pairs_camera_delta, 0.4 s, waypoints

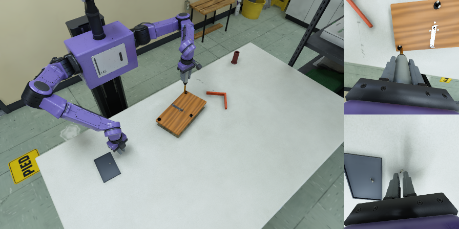R -280 197 1182, 1 61 79, 64 -61 47, 12. L 82 -222 1308, 1 61 79, -79 48 -37, 32. Base. Camera 1088, 0 -61 -79

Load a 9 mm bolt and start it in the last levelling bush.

R: position x=-4 y=+3 z=-6 rotation rx=-0.2 ry=+20.6 rz=+27.0 | L: position x=+0 y=+0 z=+0 rotation rx=-0.2 ry=-0.2 rz=-0.2 grip=-32 | base forward=+0 left=+0 turn_left=+0.0
